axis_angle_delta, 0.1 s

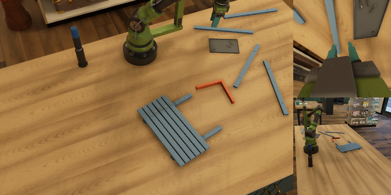R 11 401 77, -5 -9 -99, 92 -40 -1, 38. Camera 1026 -385 1171, -53 22 -82, 38 92 -1

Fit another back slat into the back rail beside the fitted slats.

position: -3.3 -1.9 -1.0; rotation: 0.59 -0.34 -0.73 5.4
